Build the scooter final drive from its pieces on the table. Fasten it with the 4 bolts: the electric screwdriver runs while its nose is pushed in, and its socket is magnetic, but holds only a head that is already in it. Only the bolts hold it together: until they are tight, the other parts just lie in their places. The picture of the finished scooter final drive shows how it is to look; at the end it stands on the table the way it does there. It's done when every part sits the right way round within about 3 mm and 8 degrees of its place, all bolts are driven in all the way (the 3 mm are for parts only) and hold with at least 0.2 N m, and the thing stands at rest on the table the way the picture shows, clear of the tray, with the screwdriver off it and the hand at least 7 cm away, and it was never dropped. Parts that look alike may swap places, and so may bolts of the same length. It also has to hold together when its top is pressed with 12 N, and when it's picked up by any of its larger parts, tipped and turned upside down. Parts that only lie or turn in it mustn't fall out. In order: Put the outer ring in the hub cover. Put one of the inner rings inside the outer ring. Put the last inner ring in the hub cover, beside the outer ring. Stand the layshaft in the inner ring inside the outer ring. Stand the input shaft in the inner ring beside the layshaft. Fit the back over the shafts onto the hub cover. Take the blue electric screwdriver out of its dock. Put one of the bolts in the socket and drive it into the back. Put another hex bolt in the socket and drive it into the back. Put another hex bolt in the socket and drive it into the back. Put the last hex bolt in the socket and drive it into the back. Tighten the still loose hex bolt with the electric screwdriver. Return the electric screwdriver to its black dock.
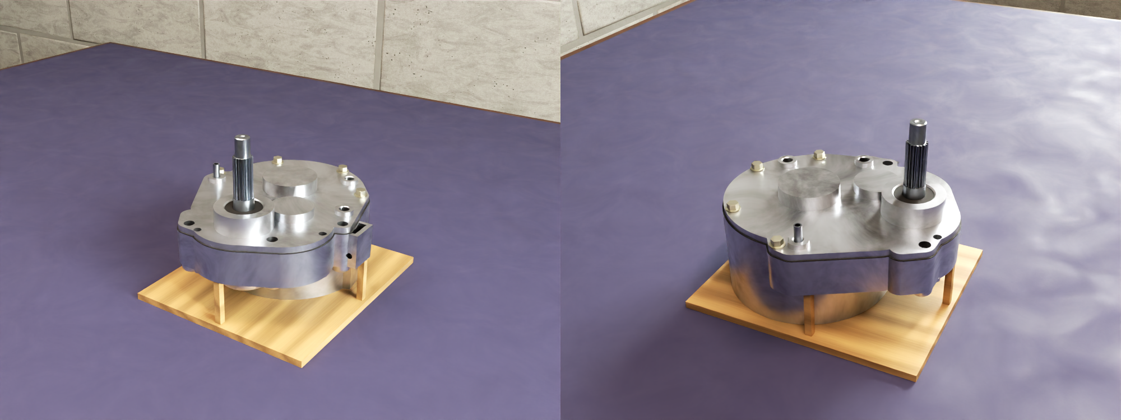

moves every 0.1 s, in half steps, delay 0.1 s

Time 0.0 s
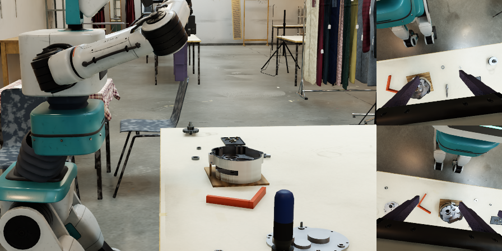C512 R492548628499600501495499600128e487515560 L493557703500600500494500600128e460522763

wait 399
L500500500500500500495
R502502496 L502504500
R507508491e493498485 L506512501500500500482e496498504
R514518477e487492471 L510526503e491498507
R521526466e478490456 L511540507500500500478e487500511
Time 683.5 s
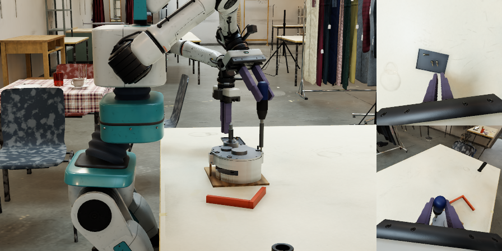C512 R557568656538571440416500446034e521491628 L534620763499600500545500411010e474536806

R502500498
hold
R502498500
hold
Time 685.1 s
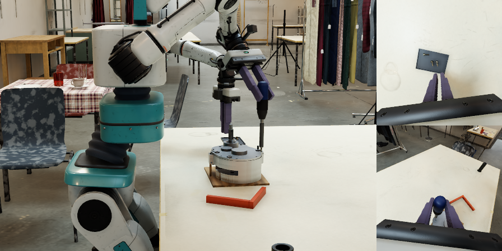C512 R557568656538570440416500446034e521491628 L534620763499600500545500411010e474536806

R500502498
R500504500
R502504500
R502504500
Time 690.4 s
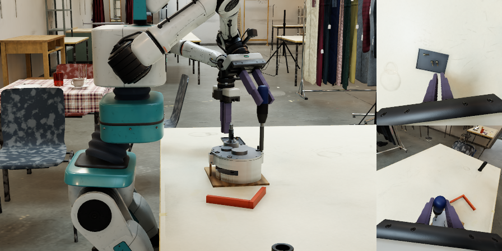C512 R557571656538570440416500446034e522492629 L534620763499600500545500411010e474536806

hold
R502506500
hold
hold
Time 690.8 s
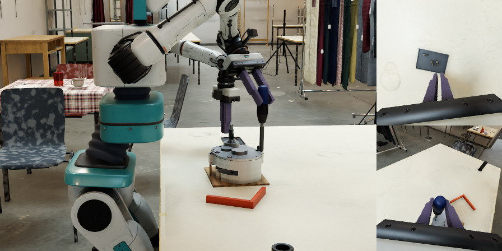C512 R557571656538570440416500446034e522492629 L534620763499600500545500411010e474536806

R500506500
hold
hold
hold
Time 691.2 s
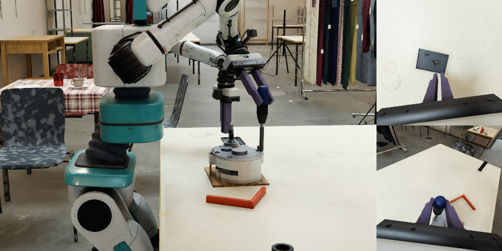C512 R557571656538570440416500446034e522492629 L534620763499600500545500411010e474536806

hold
hold
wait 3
R502504500
R502500498
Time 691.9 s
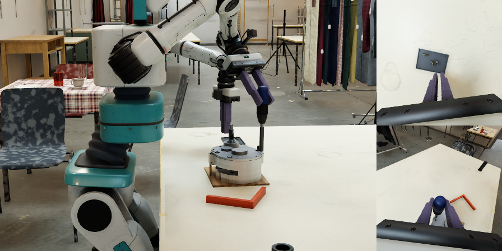C512 R557571656538570440416500446034e522492629 L534620763499600500545500411010e474536806

R502498498
R502494500
R500486500
R500474500
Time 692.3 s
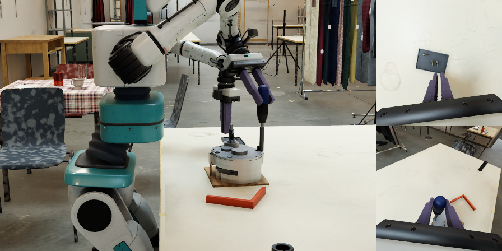C512 R557570656538571440416500446034e522492628 L534620763499600500545500411010e474536806

R500468498
R498468500e486482497
R500470500e480476502
R500476500e480478504
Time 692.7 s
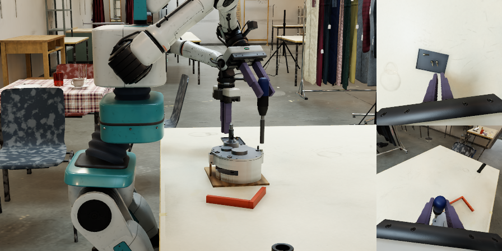C512 R557564655538570440416500446034e519488627 L534620763499600500545500411010e474536806

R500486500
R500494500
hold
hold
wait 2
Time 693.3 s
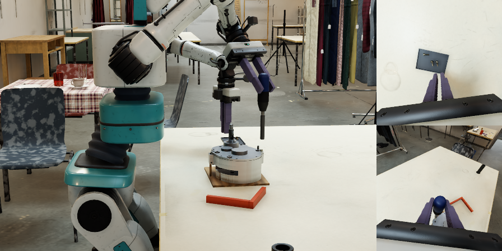C512 R557562655538570440416500446034e517486627 L534620763499600500545500411010e474536806

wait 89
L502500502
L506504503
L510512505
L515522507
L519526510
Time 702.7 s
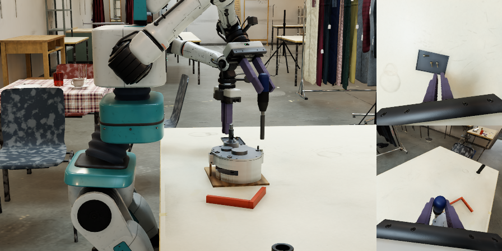C512 R557562655538570440416500446034e518486627 L535622764499600500545500411010e476536805

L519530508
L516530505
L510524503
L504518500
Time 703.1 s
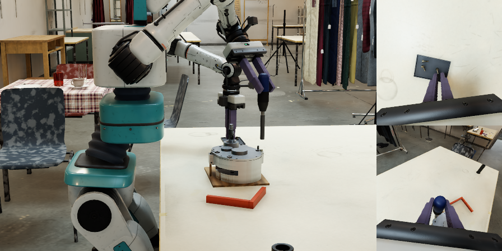C512 R557562655538570440416500446034e518486627 L539628766499600500545500411010e479537804

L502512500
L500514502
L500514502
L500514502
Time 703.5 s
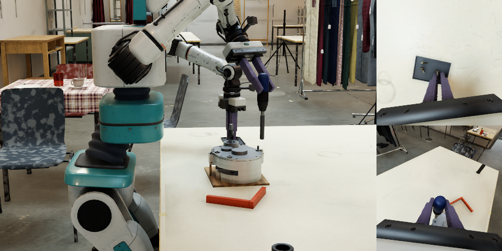C512 R557562655538570440416500446034e518486628 L540629766500600500545500411010e480538804

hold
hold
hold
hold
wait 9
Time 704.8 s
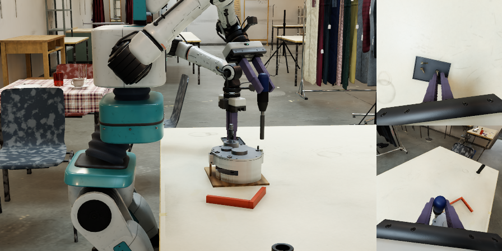C512 R557562655538570440416500446034e518486628 L540629766500600500545500411010e480538804

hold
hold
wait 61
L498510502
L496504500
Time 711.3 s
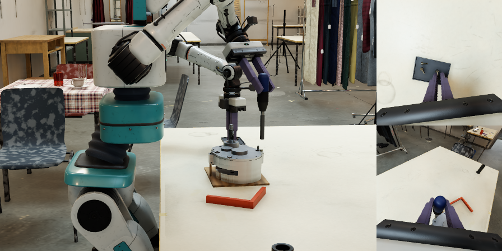C512 R557562655538570440416500446034e518486627 L540629766500600500545500411010e480538804

L492494497
L485482493
L477468488
L469464483
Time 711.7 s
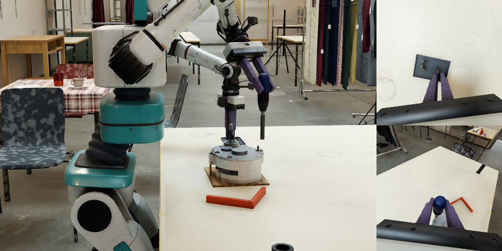C512 R557562655538570440416500446034e517486627 L537626764500600500545500411010e477537805

L467470483
L471476485
L481484490
L488492495
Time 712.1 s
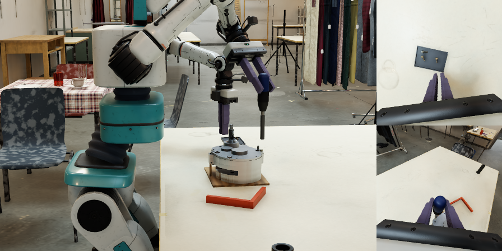C512 R557562655538570440416500446034e517486627 L531620761500600500545500411010e474536806

hold
hold
hold
hold
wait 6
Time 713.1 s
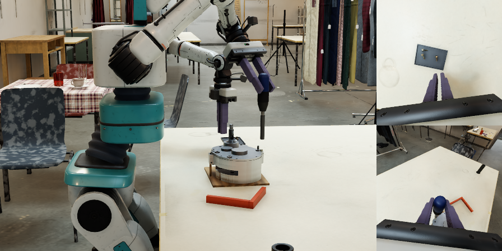C512 R557562655538570440416500446034e518486627 L530620761499600500545500411010e473536806

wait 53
L502500500
L506504503
L511510507500504500500
L519516512500508500500
L527520515500508500500
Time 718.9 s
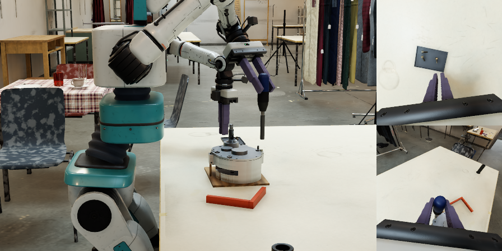C512 R557562655538570440416500446034e518486627 L533622762499600500543500410010e475537806

L531522517500508500500e521496494
L528524519500510498500
L523524516500508498500
L513522511
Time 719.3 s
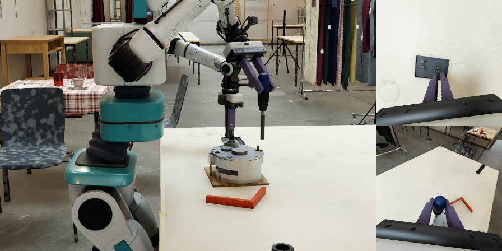C512 R557562655538570440416500446034e518485628 L539626766499600500537500407010e478536805

L506518505500502500500
L502514500
L500512500
L498508500
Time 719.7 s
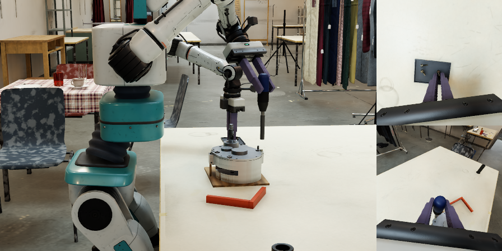C512 R557562655538570440416500446034e518486628 L540631767499600500536500407010e480538804

L500504500
hold
L500504500
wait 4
L500504500500500500500
hold
hold
L500500500
L500498500500500500503
L500496500500500500503
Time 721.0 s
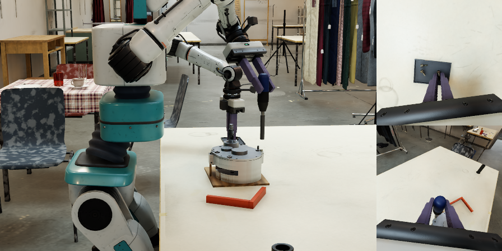C512 R557562655538570440416500446034e518486628 L540631767499600500536500407010e480538804

L500496500500500500503
L500498500500500500503
L500500500500500500487
hold
